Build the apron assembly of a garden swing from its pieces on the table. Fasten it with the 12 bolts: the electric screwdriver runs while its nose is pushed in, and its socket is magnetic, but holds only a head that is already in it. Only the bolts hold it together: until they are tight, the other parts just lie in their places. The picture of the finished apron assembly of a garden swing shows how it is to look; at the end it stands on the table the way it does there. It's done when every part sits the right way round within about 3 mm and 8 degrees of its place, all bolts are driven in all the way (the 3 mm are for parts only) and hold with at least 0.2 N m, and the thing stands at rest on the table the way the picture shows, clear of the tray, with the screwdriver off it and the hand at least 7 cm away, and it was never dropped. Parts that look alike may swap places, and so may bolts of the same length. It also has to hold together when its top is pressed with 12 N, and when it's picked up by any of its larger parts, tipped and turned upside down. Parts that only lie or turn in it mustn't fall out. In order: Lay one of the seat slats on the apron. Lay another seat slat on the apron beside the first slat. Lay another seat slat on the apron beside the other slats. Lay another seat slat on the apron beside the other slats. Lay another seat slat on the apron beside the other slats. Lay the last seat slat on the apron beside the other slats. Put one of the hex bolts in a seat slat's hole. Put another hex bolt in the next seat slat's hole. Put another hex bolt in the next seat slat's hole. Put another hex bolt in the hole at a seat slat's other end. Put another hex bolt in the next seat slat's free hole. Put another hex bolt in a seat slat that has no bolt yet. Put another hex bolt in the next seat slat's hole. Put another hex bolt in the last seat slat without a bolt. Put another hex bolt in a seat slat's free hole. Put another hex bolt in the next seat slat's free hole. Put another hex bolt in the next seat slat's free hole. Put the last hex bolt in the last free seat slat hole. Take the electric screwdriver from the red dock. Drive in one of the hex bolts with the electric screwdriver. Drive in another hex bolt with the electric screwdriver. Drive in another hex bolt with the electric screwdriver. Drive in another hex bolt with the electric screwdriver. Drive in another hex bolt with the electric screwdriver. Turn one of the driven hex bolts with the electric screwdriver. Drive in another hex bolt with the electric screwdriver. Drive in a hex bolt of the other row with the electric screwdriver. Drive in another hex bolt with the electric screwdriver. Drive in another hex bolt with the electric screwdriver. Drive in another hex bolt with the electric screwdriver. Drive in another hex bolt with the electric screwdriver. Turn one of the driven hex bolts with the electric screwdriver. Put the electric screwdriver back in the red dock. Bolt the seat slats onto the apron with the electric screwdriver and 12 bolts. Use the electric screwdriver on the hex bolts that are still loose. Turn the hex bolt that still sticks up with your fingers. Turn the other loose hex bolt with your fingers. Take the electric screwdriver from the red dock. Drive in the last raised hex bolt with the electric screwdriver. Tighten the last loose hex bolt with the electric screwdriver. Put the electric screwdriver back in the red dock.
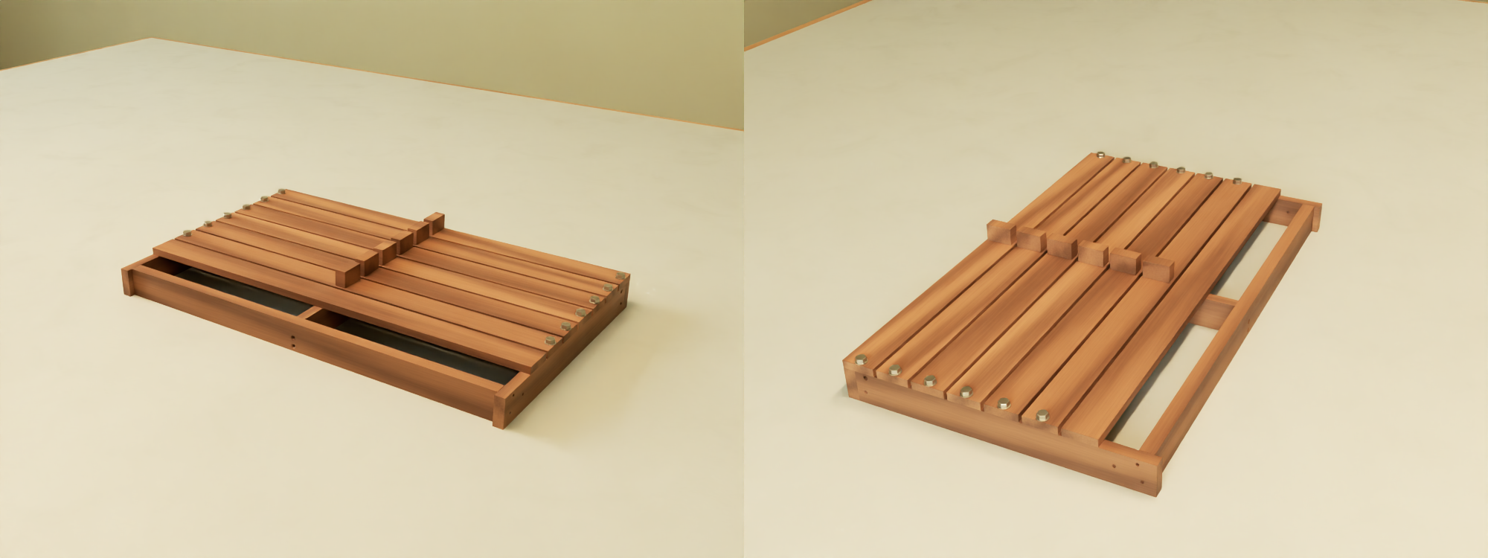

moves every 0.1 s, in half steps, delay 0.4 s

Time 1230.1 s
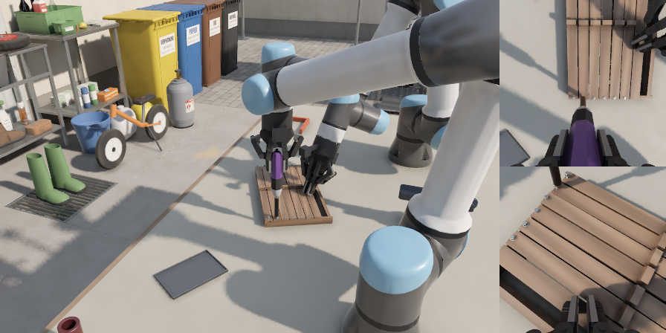C528 R542662519465590473438500578009 L516627488501600500600499509028

hold
hold
hold
hold
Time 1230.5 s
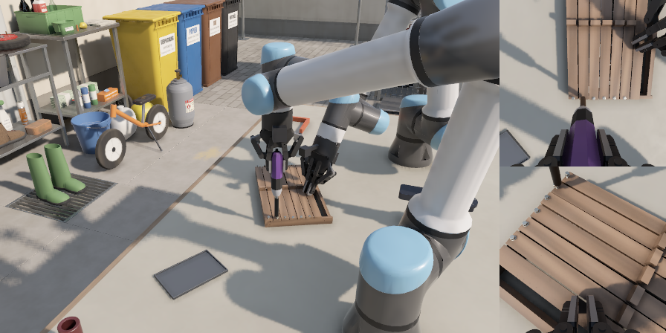C528 R542662519465590473438500578009 L516627488501600500600499509028

hold
hold
hold
hold
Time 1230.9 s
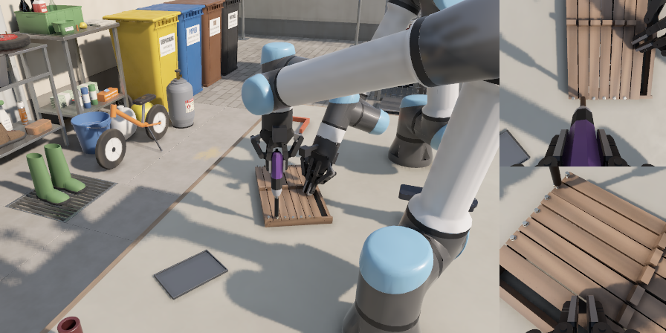C528 R542662519465590473438500578009 L516627488501600500600499509028

hold
hold
hold
L499510498
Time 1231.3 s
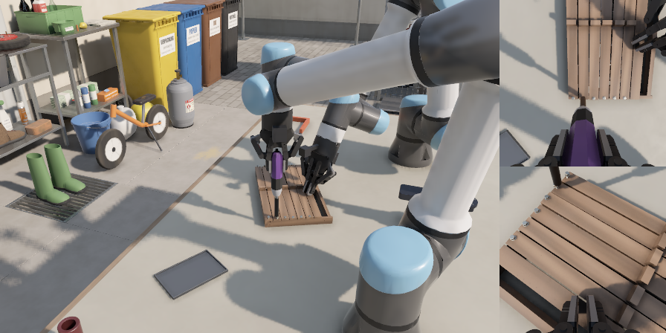C528 R542662519465590473438500578009 L516627488501600500600499509028

L499498498
L500486500
L500478500
L502474499
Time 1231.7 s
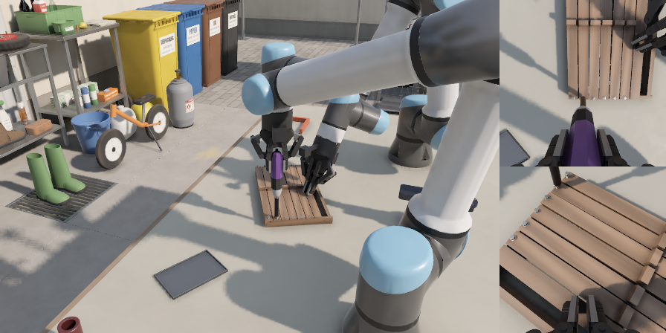C528 R542662519465590473438500578009 L516627488501600500600499509028

L503476496
L502486495
L500494491
L501498490
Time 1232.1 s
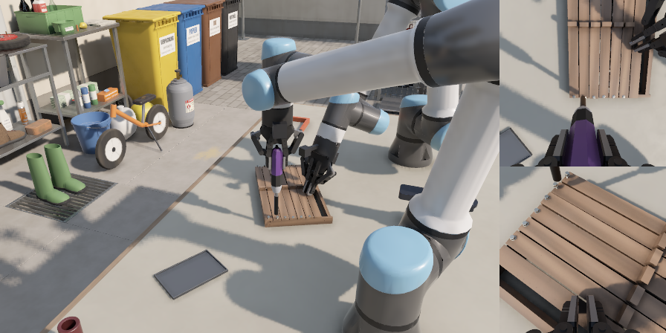C528 R542662519465590473438500578009 L516623488500600500600500509028

hold
hold
hold
hold
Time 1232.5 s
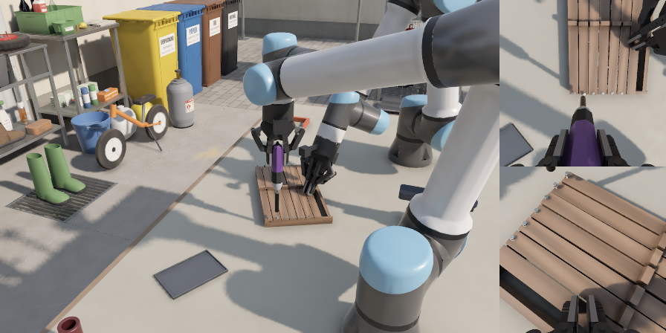C528 R542662519465590473438500578009 L516621486500600500600500509028

hold
hold
L500498500
hold
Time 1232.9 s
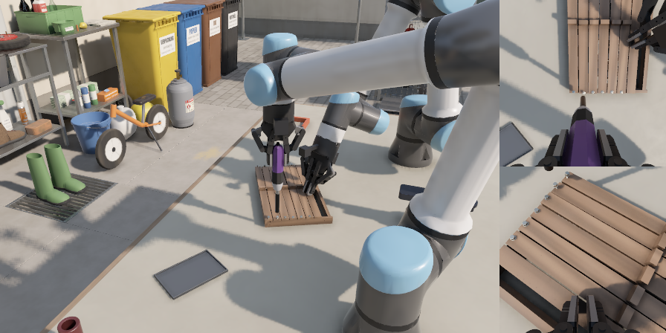C528 R542662519465590473438500578009 L516621486500600500600500509028

hold
hold
hold
hold
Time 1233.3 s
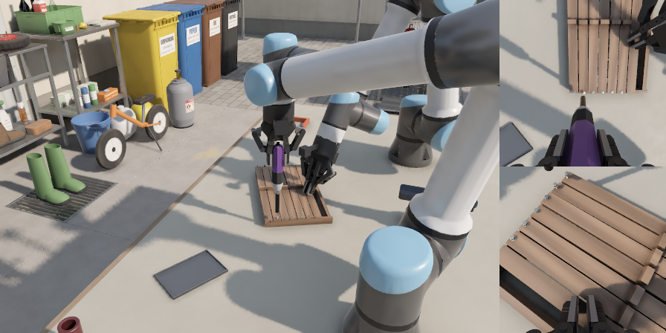C528 R542662519465590473438500578009 L516621486500600500600500509028

hold
hold
hold
hold
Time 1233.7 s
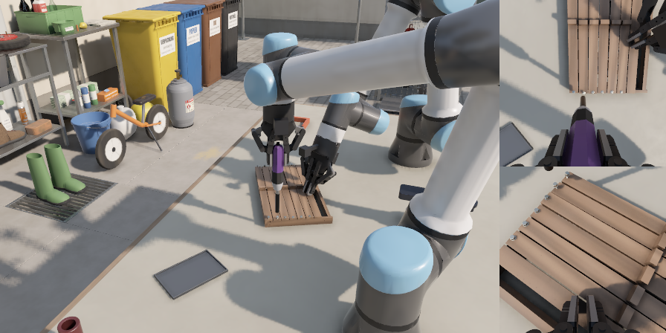C528 R542662519465590473438500578009 L516621486500600500600500509028

hold
hold
hold
hold
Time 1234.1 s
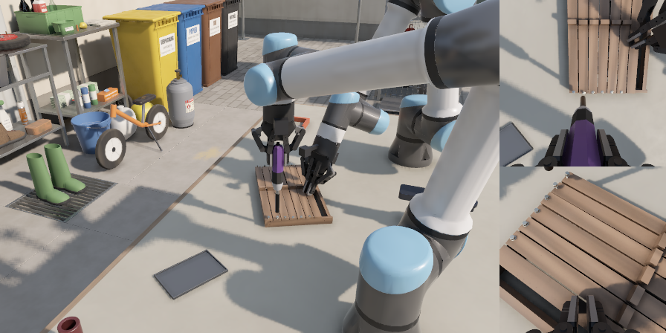C528 R542662519465590473438500578009 L516621486500600500600500509028

hold
hold
hold
hold
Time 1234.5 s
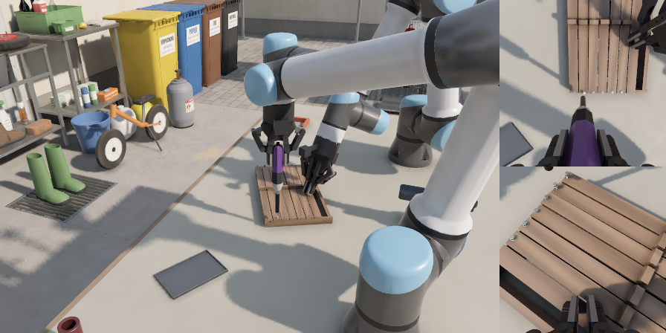C528 R542662519465590473438500578009 L516621486500600500600500509028

hold
hold
hold
hold
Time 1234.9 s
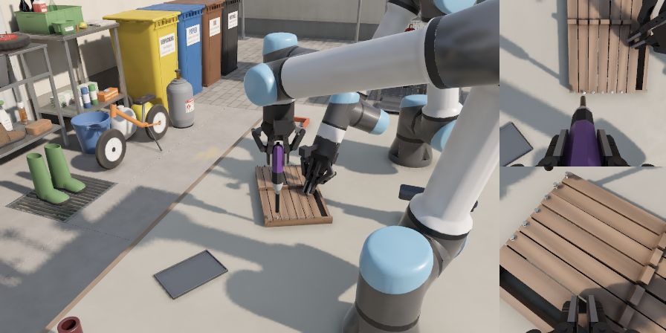C528 R542662519465590473438500578009 L516621486500600500600500509028

hold
hold
hold
hold
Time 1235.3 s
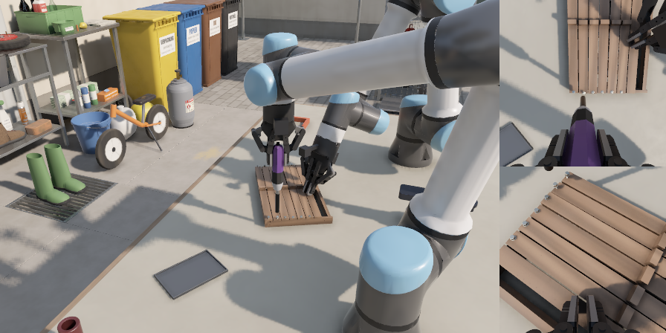C528 R542662519465590473438500578009 L516621486500600500600500509028

hold
hold
hold
hold
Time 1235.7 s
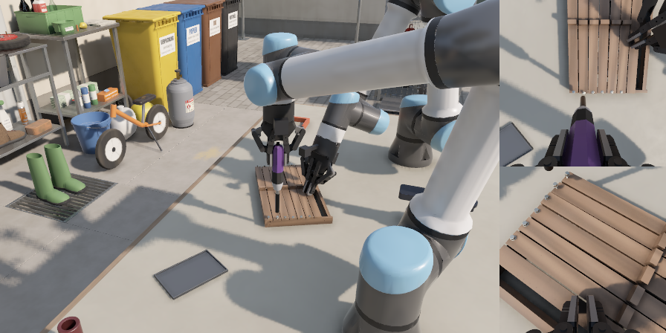C528 R542662519465590473438500578009 L516621486500600500600500509028

hold
hold
hold
hold
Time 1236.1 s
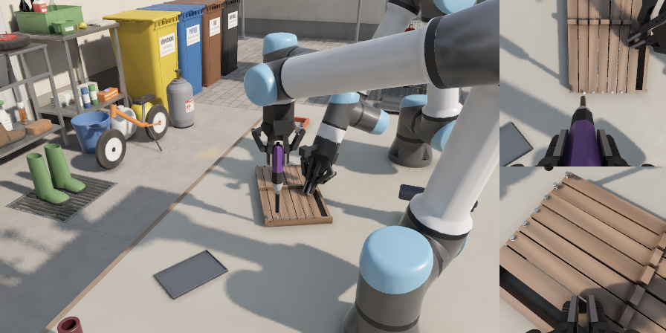C528 R542662519465590473438500578009 L516621486500600500600500509028

hold
hold
hold
hold
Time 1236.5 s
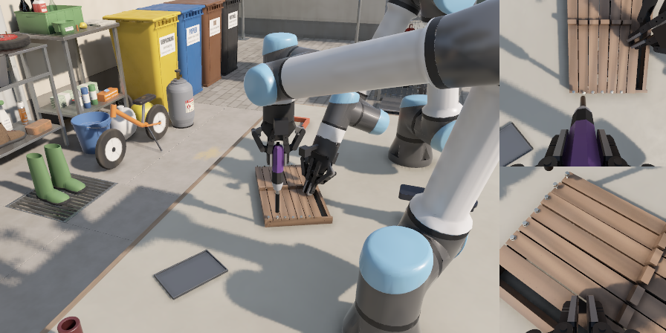C528 R542662519465590473438500578009 L516621486500600500600500509028

hold
hold
hold
hold
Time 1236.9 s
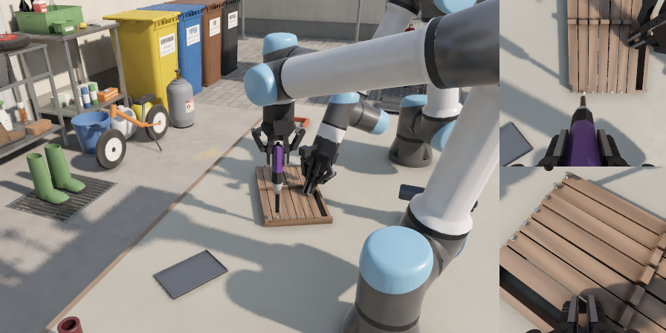C528 R542662519465590473438500578009 L516621486500600500600500509028

hold
hold
L499502503
L500506504
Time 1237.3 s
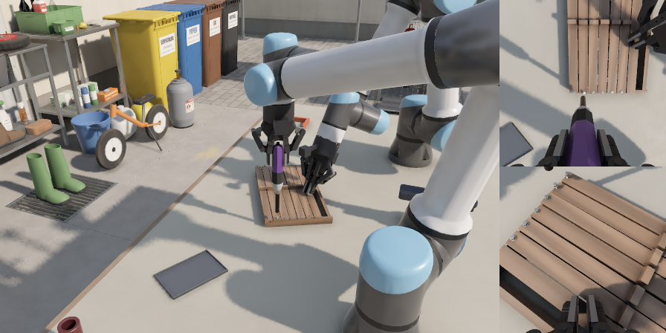C528 R542662519465590473438500578009 L516621486500600500600500509028

L501510506
L501510506
R502516499 L500508504
L499506503
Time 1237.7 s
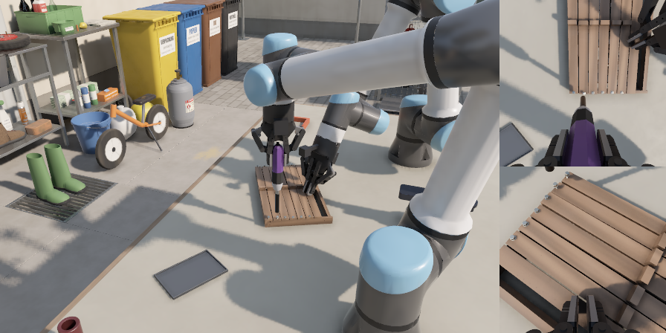C528 R542662519465590473438500578009 L516622487500600500600500509028

hold
hold
hold
hold
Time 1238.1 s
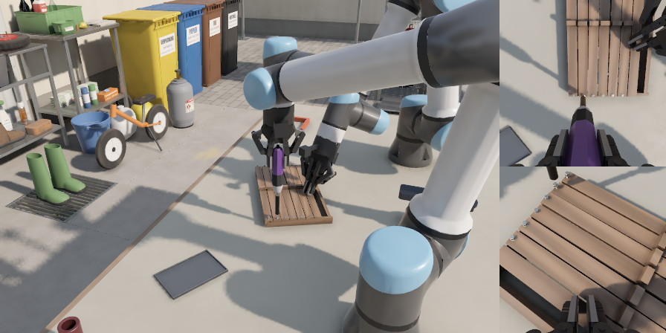C528 R542662519465590473438500578009 L516624488500600500600500509028

hold
hold
hold
hold
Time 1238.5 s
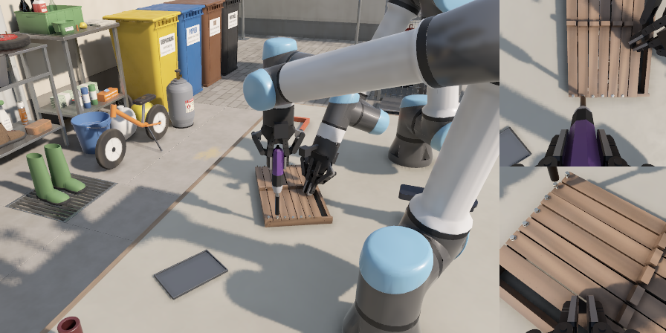C528 R542662519465590473438500578009 L516624488500600500600500509028

hold
hold
hold
hold
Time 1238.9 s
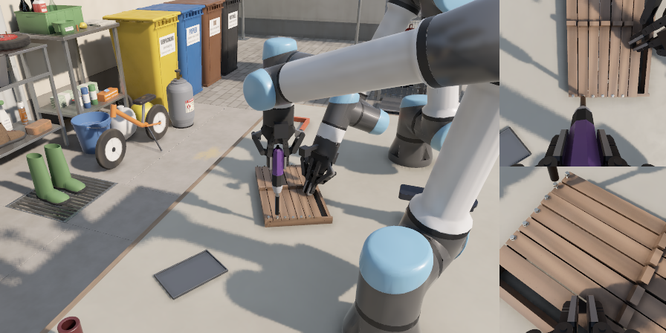C528 R542662519465590473438500578009 L516624488500600500600500509028

hold
hold
hold
hold
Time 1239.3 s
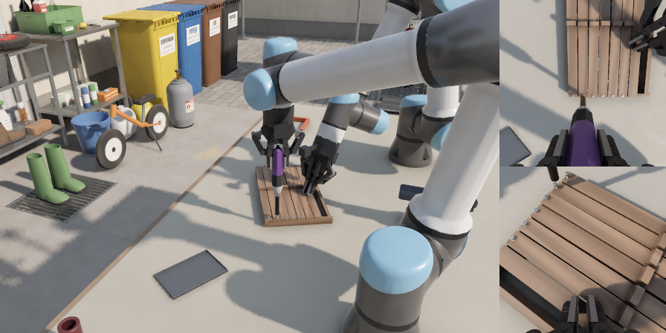C528 R542662519465590473438500578009 L516624488500600500600500509028

hold
hold
hold
hold
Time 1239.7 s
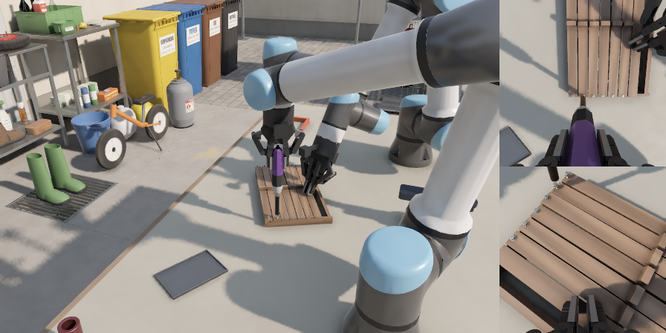C528 R542662519465590473438500578009 L516624488500600500600500509028

hold
hold
hold
hold
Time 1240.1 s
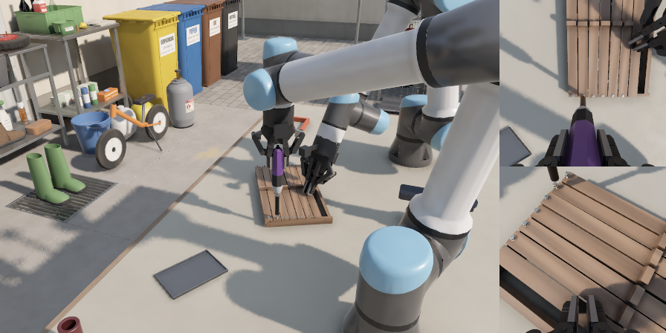C528 R542662519465590473438500578009 L516624488500600500600500509028

hold
hold
hold
hold
